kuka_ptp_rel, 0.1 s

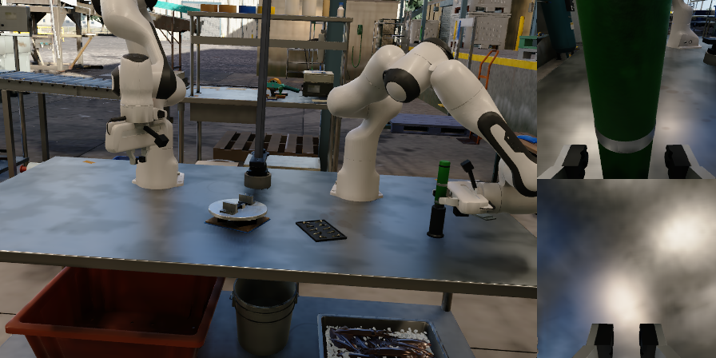R joints 65 -19 -60 153 -27 40 -32, 460 -302 951, 0 0 -100, 86 -50 0, 19. L joints -10 56 -45 109 59 131 0, 408 557 877, 0 -100 -3, -100 0 0, 56. Camera 1883 150 1309, -96 -6 -27, -7 100 4

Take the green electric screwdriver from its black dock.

L: GRIP(16.3)
